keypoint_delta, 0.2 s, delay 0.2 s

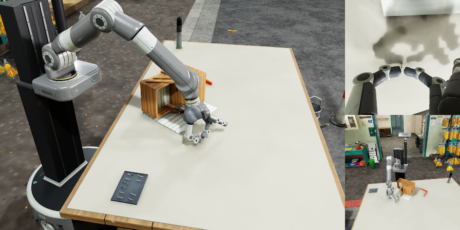R 125 833 1080, 24 97 -8, 74 -12 66, 5, tips 0 -15 158, 30 125 157, 0 13 160, -30 125 156. Base. Camera 855, 0 55 84, 100 0 0

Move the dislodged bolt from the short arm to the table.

R499502500504499503497500497t500500501i500500500m500500500r500500500 B500500500
